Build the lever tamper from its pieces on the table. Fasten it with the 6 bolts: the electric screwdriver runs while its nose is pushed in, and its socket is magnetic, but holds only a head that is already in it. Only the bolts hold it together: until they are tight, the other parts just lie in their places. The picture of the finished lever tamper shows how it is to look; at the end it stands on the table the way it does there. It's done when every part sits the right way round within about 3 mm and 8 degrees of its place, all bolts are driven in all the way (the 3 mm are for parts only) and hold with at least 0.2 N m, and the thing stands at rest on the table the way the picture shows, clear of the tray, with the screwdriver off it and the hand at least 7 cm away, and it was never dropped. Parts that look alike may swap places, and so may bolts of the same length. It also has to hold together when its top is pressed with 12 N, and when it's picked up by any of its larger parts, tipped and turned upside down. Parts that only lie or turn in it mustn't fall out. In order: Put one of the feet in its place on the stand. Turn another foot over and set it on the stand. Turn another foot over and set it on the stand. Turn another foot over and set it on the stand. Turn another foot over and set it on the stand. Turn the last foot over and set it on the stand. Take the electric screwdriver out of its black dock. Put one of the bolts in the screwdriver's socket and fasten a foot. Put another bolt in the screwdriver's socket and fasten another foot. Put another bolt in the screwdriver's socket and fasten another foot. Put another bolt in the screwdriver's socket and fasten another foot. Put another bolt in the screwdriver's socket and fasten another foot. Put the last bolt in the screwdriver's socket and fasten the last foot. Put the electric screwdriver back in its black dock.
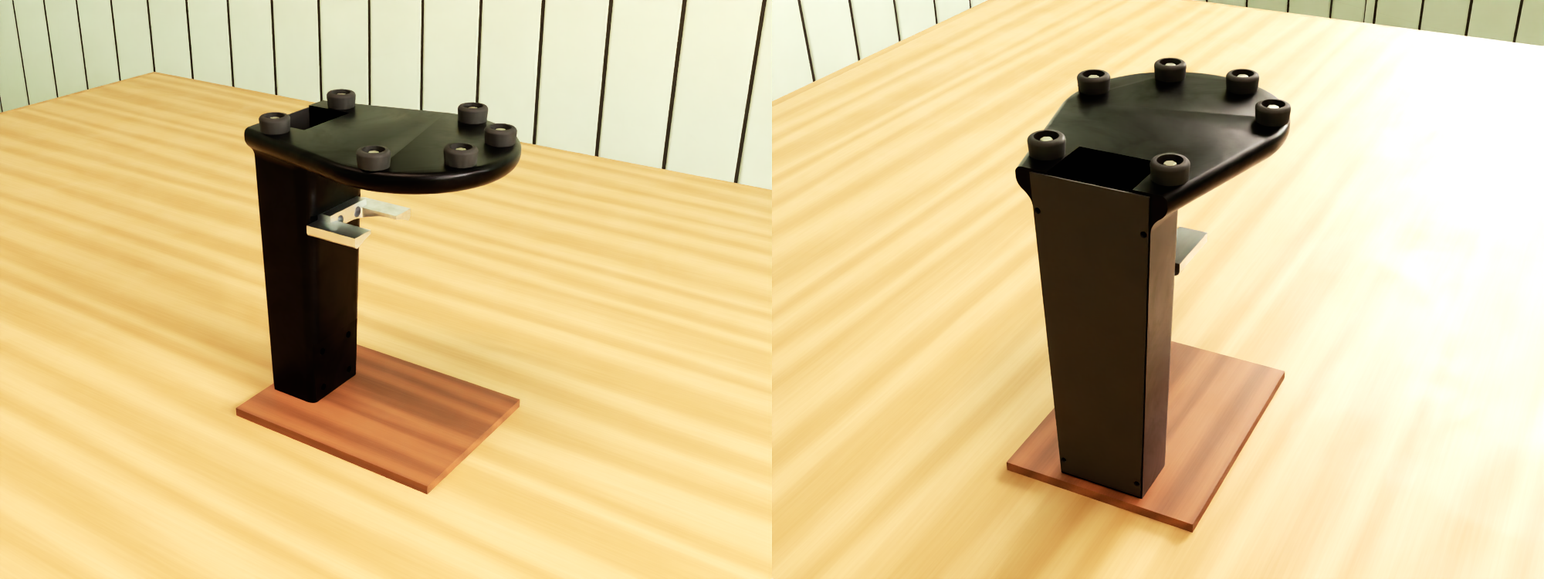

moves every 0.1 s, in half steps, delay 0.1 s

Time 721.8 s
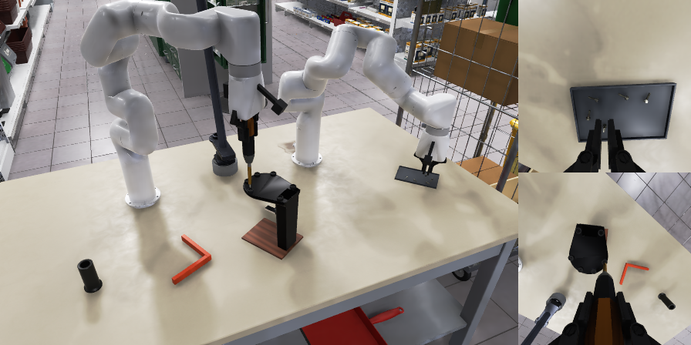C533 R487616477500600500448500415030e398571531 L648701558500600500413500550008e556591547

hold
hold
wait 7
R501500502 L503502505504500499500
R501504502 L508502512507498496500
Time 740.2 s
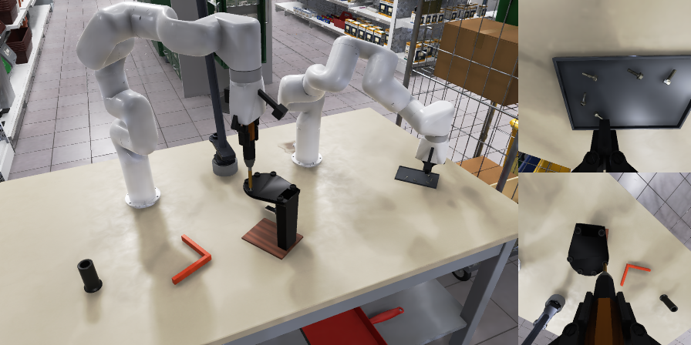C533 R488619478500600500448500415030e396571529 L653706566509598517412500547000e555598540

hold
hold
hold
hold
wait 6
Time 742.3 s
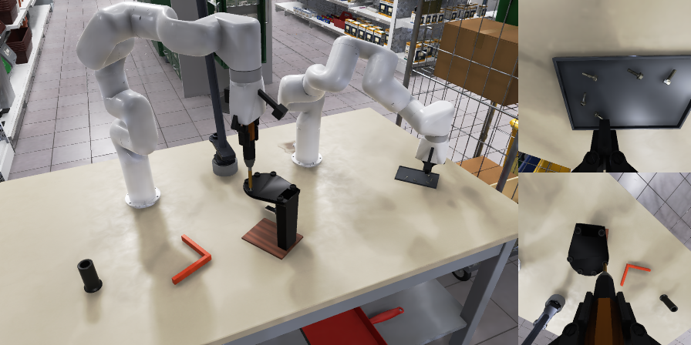C533 R488619478500600500448500415030e396571529 L653706566509598517412500547000e555598540

hold
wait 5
L500500500500500500514
L499500498500500500509
L501500498
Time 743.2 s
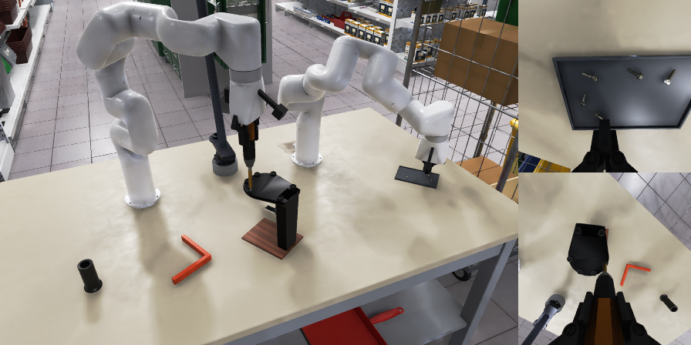C533 R488619478500600500448500415030e396571529 L653706566509598517412500547000e555598540

R498498501 L501496498
L499492498
R498500501 L496486493496500501500
R500502500 L490484486493500504500
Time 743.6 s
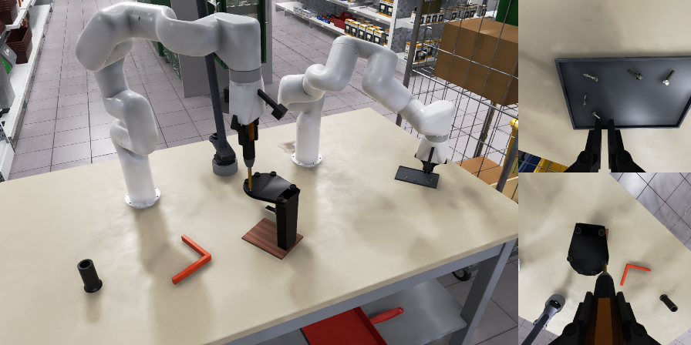C533 R488619478500600500448500415030e395571528 L653705566509598517412500547008e554598541

L485484477488500508500
L483488469484500509500
L483490469484500509500
L484494473486500508500
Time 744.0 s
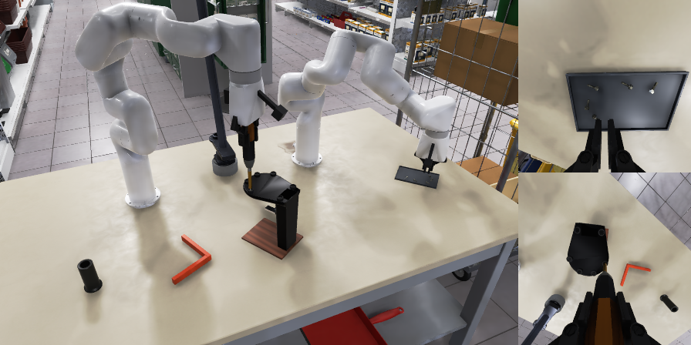C533 R488619478500600500448500415030e395571528 L650702561505600509412500547008e554594544

R500498500 L490496480489500507500
L494498487493500504500
hold
L498500501
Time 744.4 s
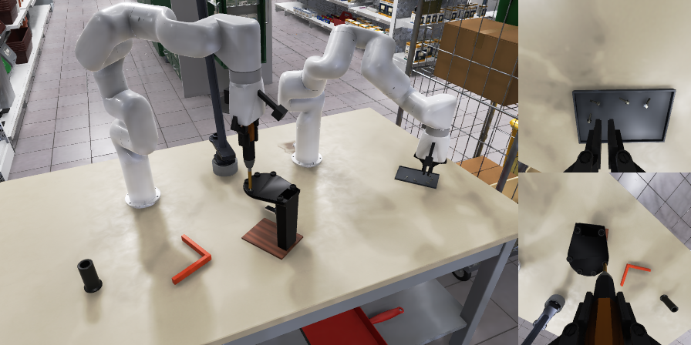C533 R488619478500600500448500415030e395571528 L648701556500600501412500547008e554591547

hold
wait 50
R500500500
R500502500
R500504500
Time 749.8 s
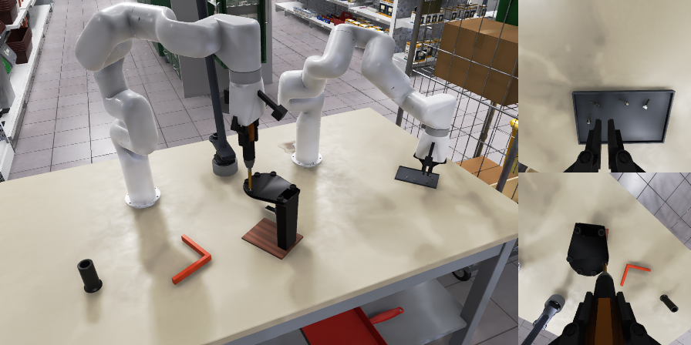C533 R488620478500600500448500415030e395571528 L647701557500600500412500547008e554591547

R502504499
hold
R500502500
R498504501
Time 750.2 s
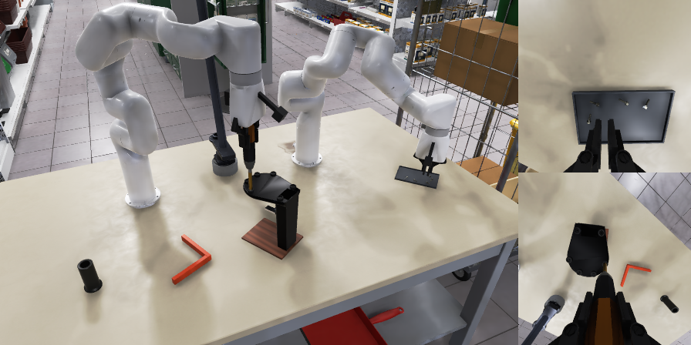C533 R488620478500600500448500415030e395571528 L647701557500600500412500547008e554591547

R494504502
hold
R500504500500500500500
R504504501
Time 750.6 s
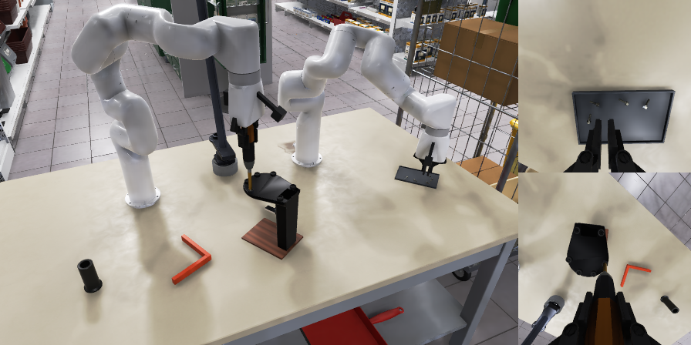C533 R487620477501600500448500415030e393571526 L647701557500600500412500547008e554591547

R508504500
hold
R502502499
R495502497
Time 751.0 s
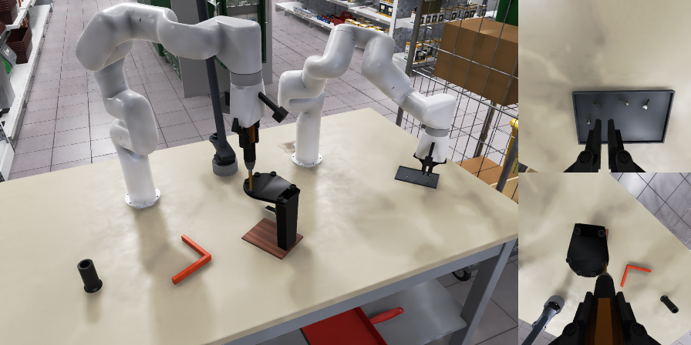C533 R488621478500600500448500415030e395571528 L647701557500600500412500547008e554591547

R493504498
R493504498
R499504502
R503504505
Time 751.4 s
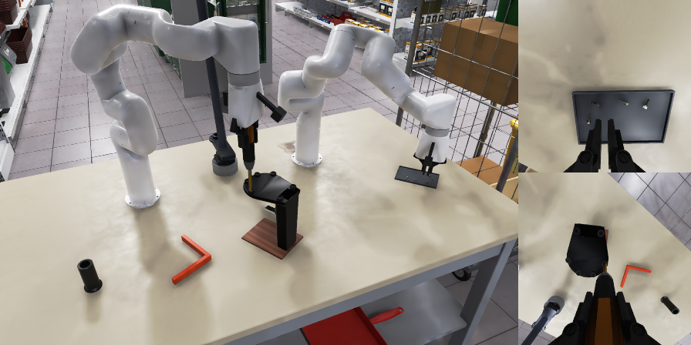C533 R487620477501600500448500415030e392571525 L647701557500600500412500547008e554591547

R506504507
R506502509
hold
hold
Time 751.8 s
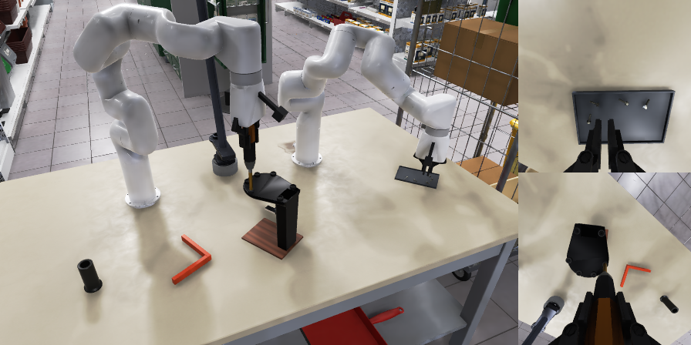C533 R488621478500600499448499415030e394571527 L647701557500600500412500547008e554591547

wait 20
R501504502
hold
R499502498
R497502497
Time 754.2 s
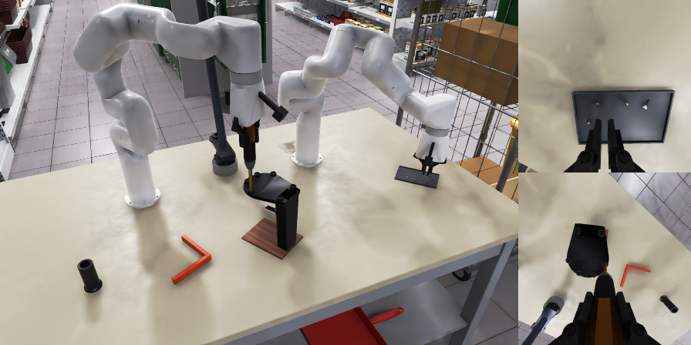C533 R488621478500600499448499415030e394571527 L647701557500600500412500547008e554591547

R497502495
R497502495
R497502495
R497502495
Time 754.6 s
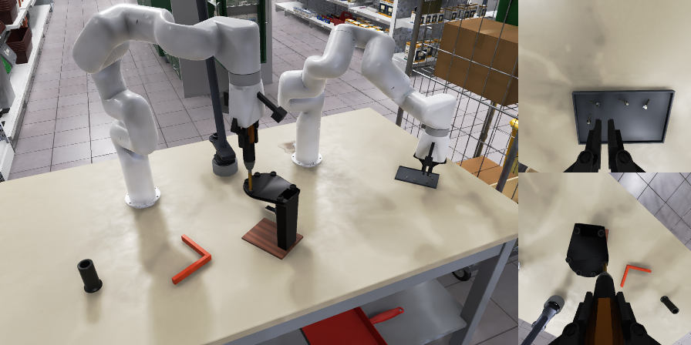C533 R487621477501600500448500415030e394571526 L647701557500600500412500547008e554591547

R497500495
hold
hold
hold
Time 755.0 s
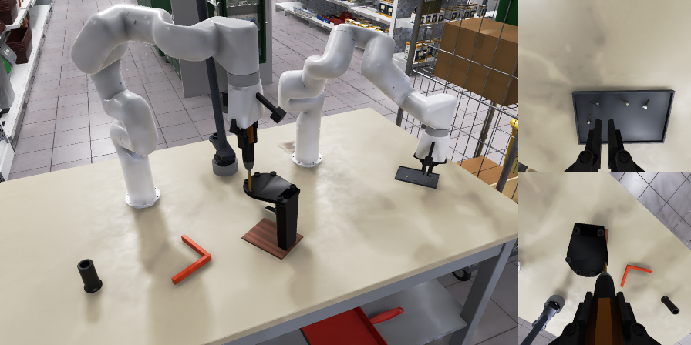C533 R487621477501600501448501415030e393571525 L647701557500600500412500547008e554591547

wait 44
R500500500
R501500502
R501500504
R503502503
R501504502
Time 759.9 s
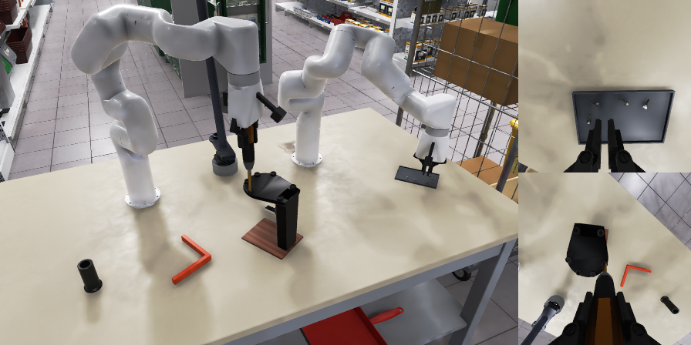C533 R487621477501600500448500415030e393571525 L647701557500600500412500547008e554591547

R499506502
R498510501
R498510501
R498512501
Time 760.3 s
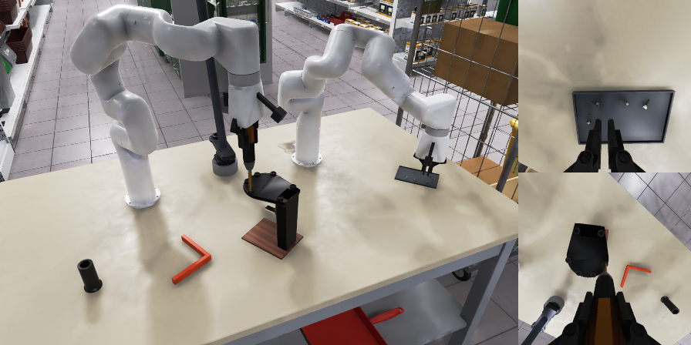C533 R487621477501600500448500415030e392571525 L647701557500600500412500547008e554591547

R498512501
R500512500
hold
R500498500500500500500
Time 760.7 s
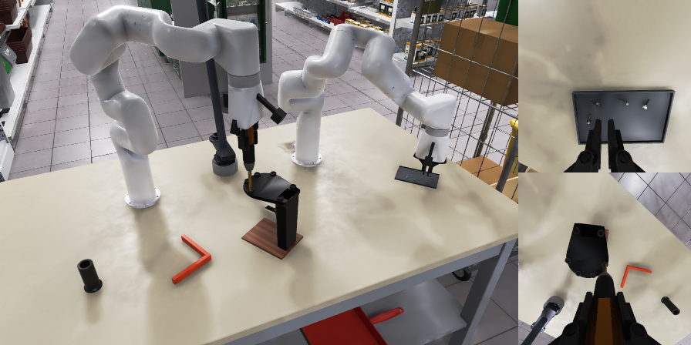C533 R487622477501600500448500415030e392571525 L647701557500600500412500547008e554591547

hold
hold
hold
hold
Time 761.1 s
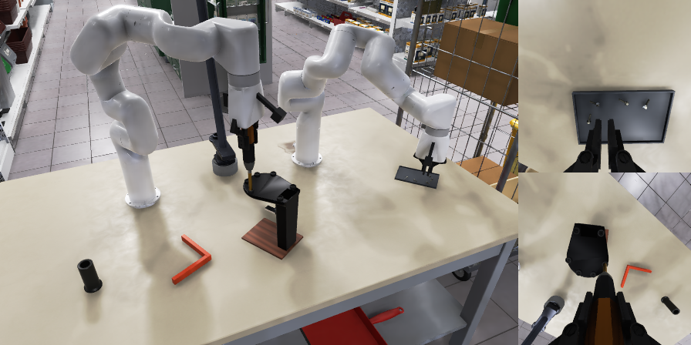C533 R487621477501600500448501415030e392571525 L647701557500600500412500547008e554591547

hold
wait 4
R499502502499500502500
R499502504
hold
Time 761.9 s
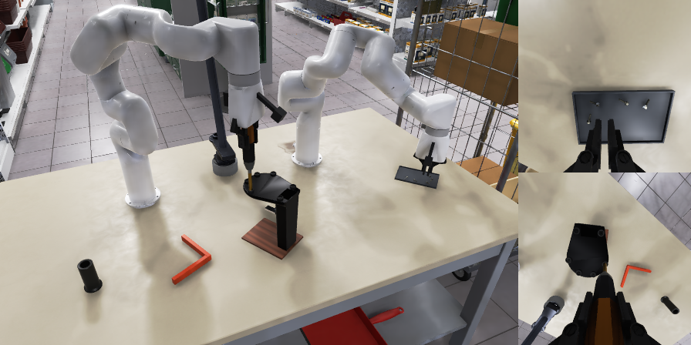C533 R487621477501600499448500415030e393571525 L647701557500600500412500547008e554591547

R499504504
R502502506
hold
R501502502
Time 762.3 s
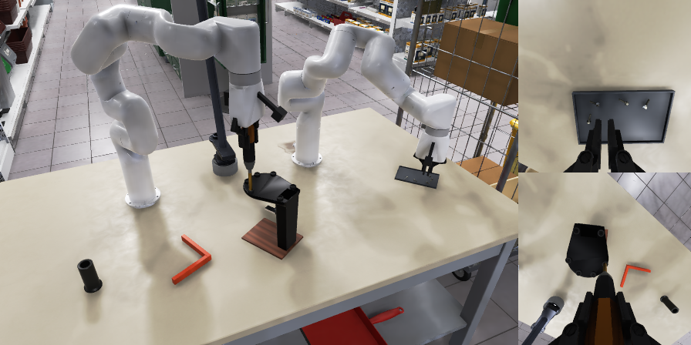C533 R488621478500600499447499415030e393571525 L647701557500600500412500547008e554591547

R499502498
R501502496
R499502498
R499502502
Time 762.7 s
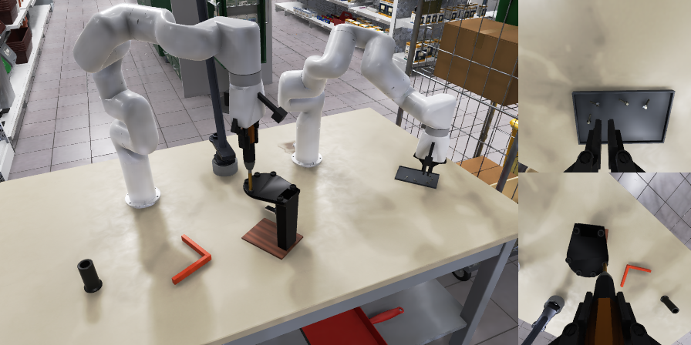C533 R488621477500600500448500415030e394571527 L647701557500600500412500547008e554591547

R495502505500500500500
R493502506
hold
R501504502
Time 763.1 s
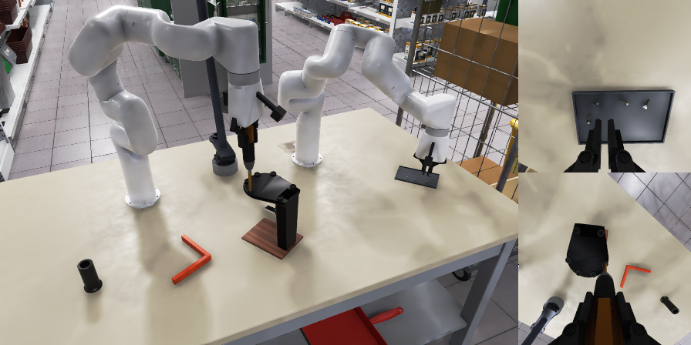C533 R487621478501600499448499415030e391571524 L647701557500600500412500547008e554591547

R504504501
R507502502
R504502501
R501504502
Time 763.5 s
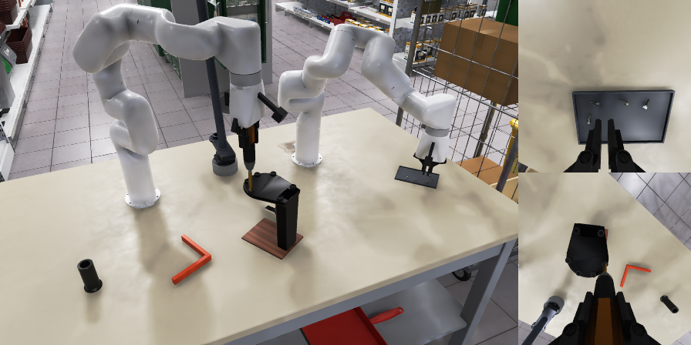C533 R488621477500600499447499415030e394571526 L647701557500600500412500547008e554591547

R496504501
R494504500
hold
R499504502
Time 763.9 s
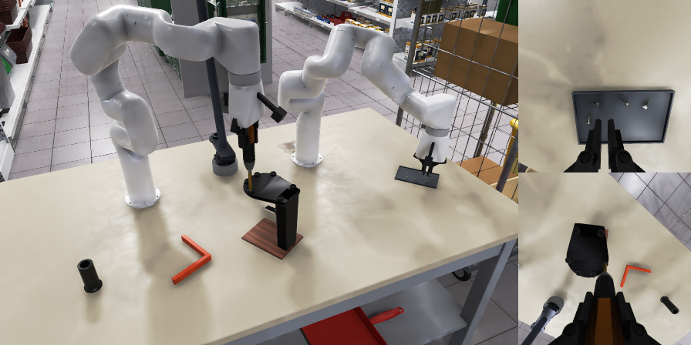C533 R487621477501600499448500415030e392571525 L647701557500600500412500547008e554591547

R504504507
R505504509
R505504509
hold
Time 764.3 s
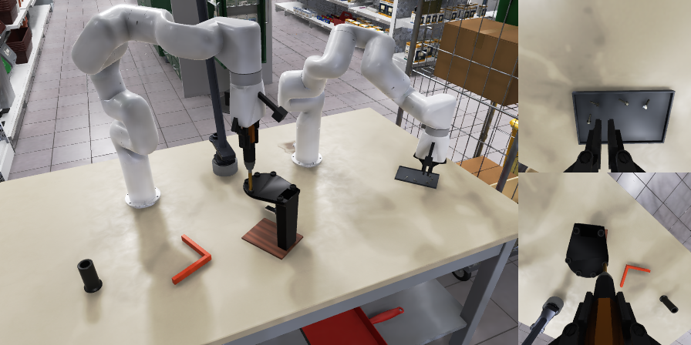C533 R488621478500600498447498415030e393571525 L647701557500600500412500547008e554591547

hold
hold
hold
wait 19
R501502504
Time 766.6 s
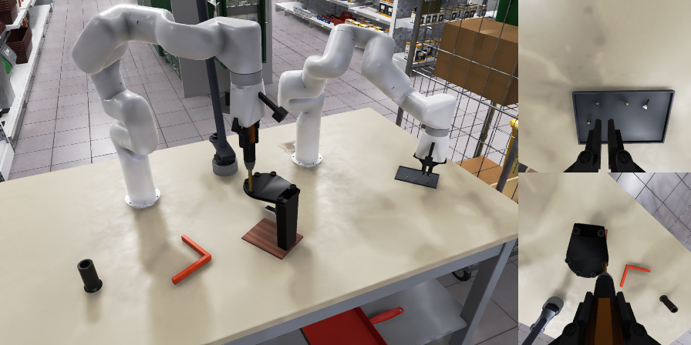C533 R488621478500600498447498415030e393571526 L647701557500600500412500547008e554591547

R499502502
R498502501
R498504499
R498508501
R501510502
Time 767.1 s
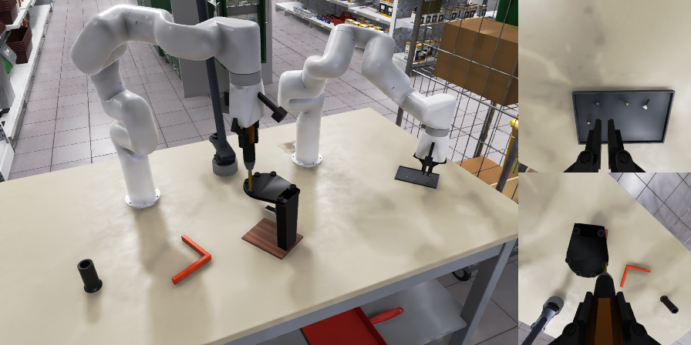C533 R488621478500600499448499415030e393571525 L647701557500600500412500547008e554591547

R501510502
hold
hold
hold
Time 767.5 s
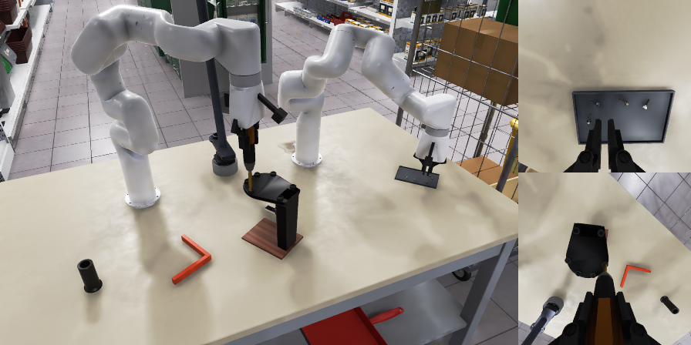C533 R488622478500600499448499415030e393571525 L647701557500600500412500547008e554591547

R501508502
hold
R501508502
hold
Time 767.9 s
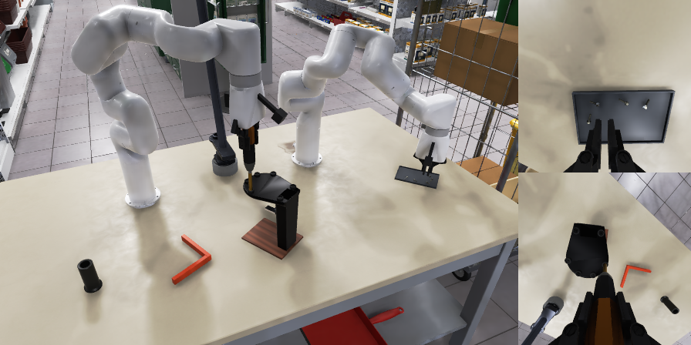C533 R488622478500600499448499415030e393571525 L647701557500600500412500547008e554591547

R501508502
hold
R501508502
R499510502
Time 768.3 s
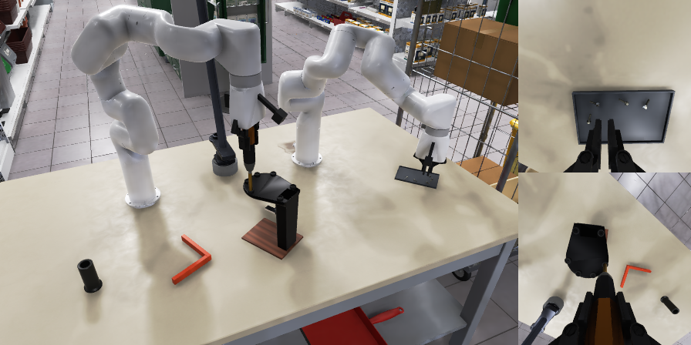C533 R488622478500600499448499415030e393571525 L647701557500600500412500547008e554591547

hold
hold
hold
hold
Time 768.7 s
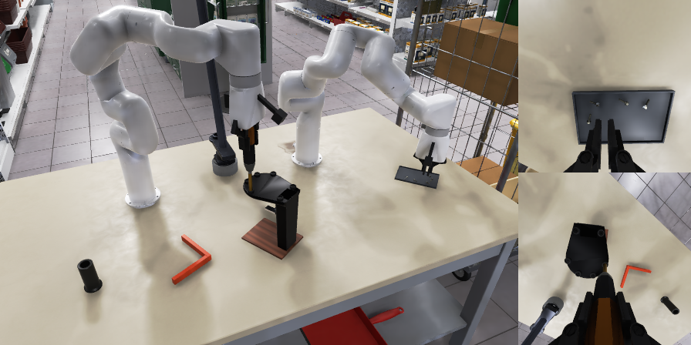C533 R488622478500600499448499415030e392571525 L647701557500600500412500547008e554591547

hold
hold
hold
R501506504
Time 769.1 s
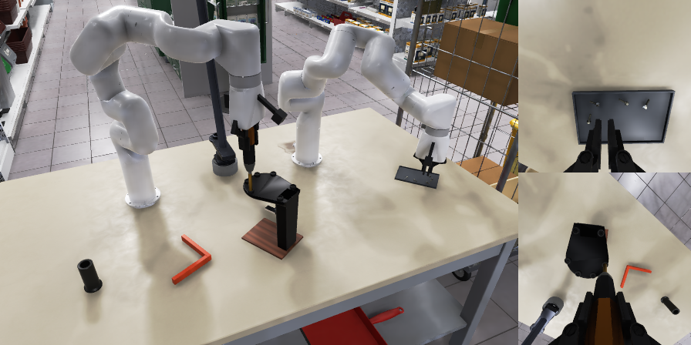C533 R488622478500600499448499415030e392571525 L647701557500600500412500547008e554591547

hold
hold
R499508502
hold
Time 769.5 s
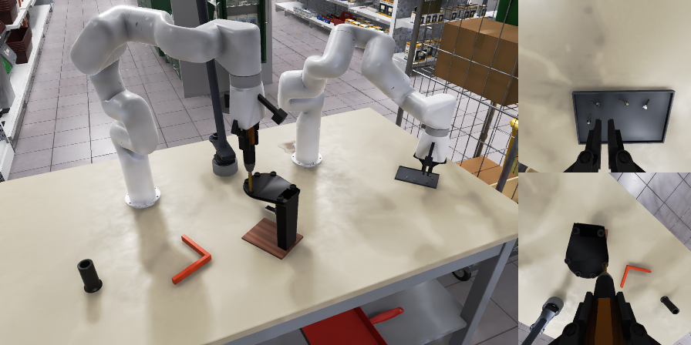C533 R488622478500600499448499415030e393571525 L647701557500600500412500547008e554591547

hold
hold
hold
hold
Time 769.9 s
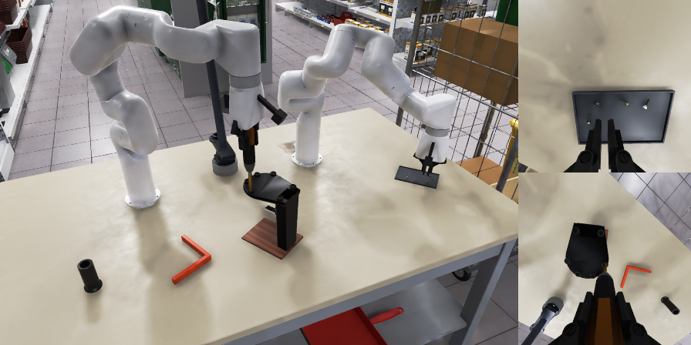C533 R488622478501600499448499415030e392571524 L647701557500600500412500547008e554591547

hold
hold
R499508502
hold
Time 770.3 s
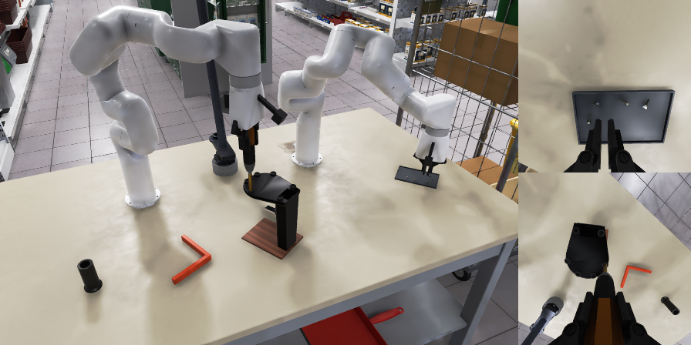C533 R488622478501600499448499415030e392571524 L647701557500600500412500547008e554591547

hold
hold
R501508502
hold
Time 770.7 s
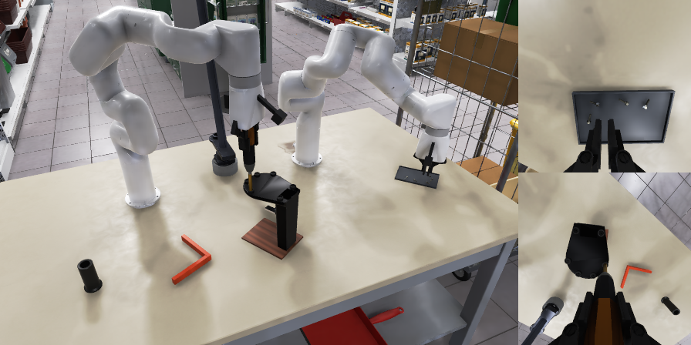C533 R488623478501600499448500415030e392571524 L647701557500600500412500547008e554591547

hold
R499498502
hold
hold
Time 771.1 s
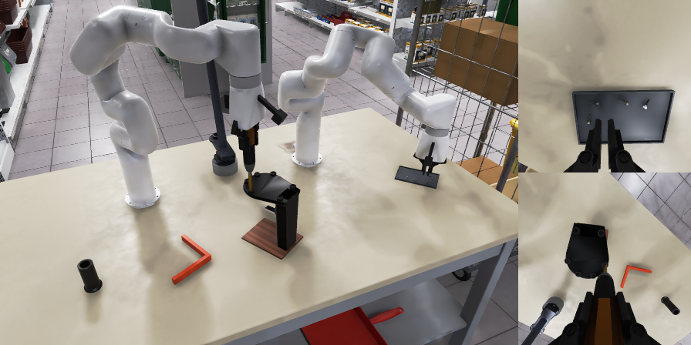C533 R488622478501600499448499415030e392571524 L647701557500600500412500547008e554591547

hold
hold
hold
hold
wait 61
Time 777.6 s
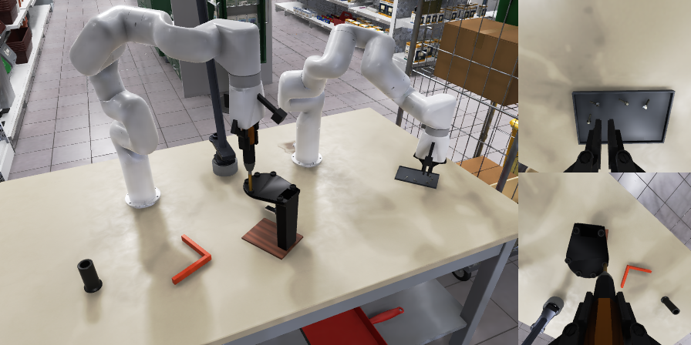C533 R488622478501600499448500415030e392571524 L647701557500600500412500547008e554591547

hold
hold
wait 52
L500500500502498499504
R499502502 L504500501507492496500
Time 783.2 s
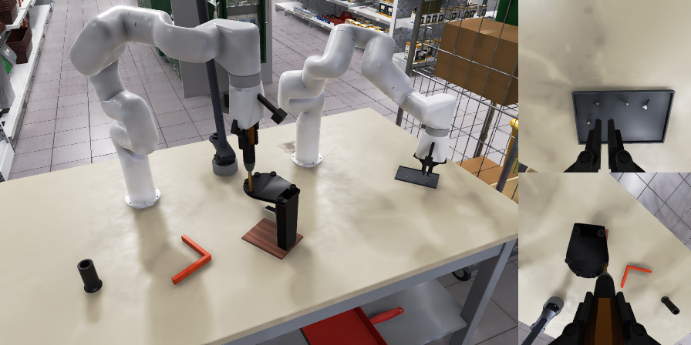C533 R488622478501600499448500415030e392571524 L647701557500600500412500547008e554591547

R499500502 L507502504516484491500
R496498501 L512504507530470488500
R496496501 L515502510540460487500
R498490501 L515500510542458489500
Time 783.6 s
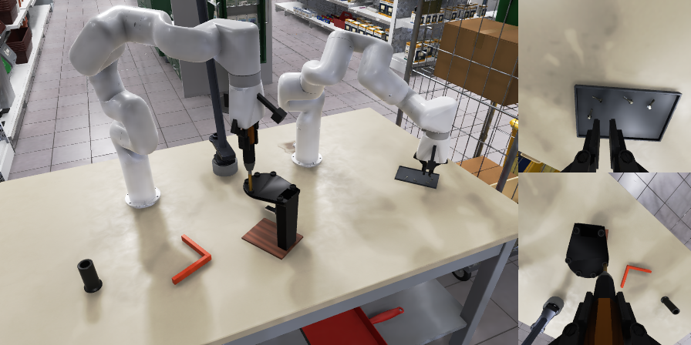C533 R487622478501600499448500415030e391571524 L649701558505598517405499531012e549601538

R499484502 L514502513544458492500
R503478505501502502500 L513504511545458496500
R511476509500508500500 L513506511541460499500
R521474523500516500500 L506510509527474501500
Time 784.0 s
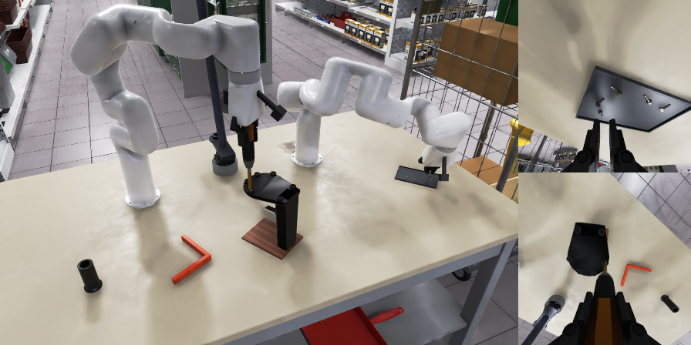C533 R488619478500600500447500415030e393571525 L652702560501589546400500503012e550615530

R532472533500524500500e556502568 L503512505515488502500
R544476548500530500500 L502514499
R549480551500538500500 L501512502
R553482552498540501500 L500508500
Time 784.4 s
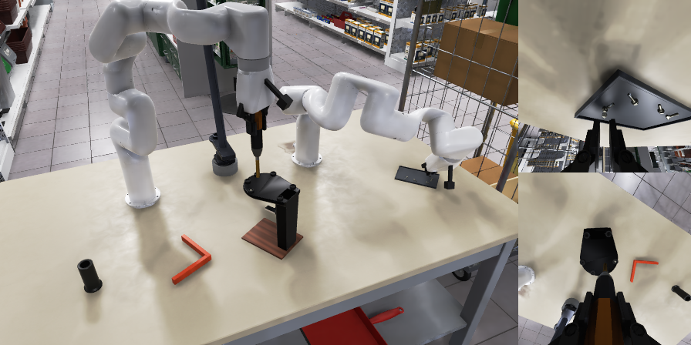C533 R495614487500600500430500428030e407572541 L653704561494581558400500490012e555623527

R555484549498538501500 L500504500
R555484551500538500500
R554482547500540500500 L500500500500500500494
R548486547502536499500
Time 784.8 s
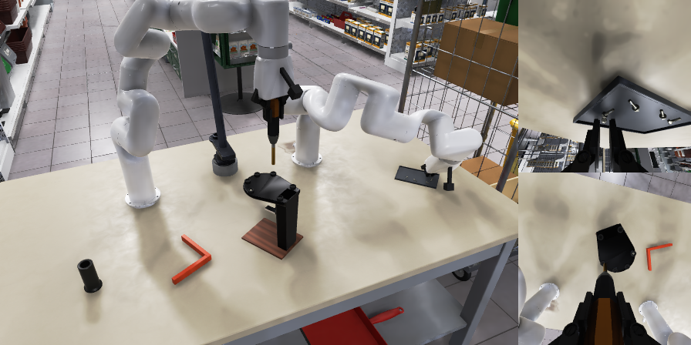C533 R506611497500600499414500449030e418576547 L653705561494582558400499490012e555623527

R544492546502532499500
R538490540502530499500 L500500500
R532494535502528501500
R524498527502520501500
